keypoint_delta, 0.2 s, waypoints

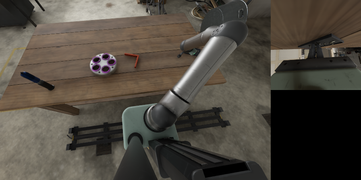R 525 613 659, 69 61 40, -50 0 87, 6. Base. Camera 631, 0 91 40, 100 0 0

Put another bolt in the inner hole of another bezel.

R498485501497502503503502493
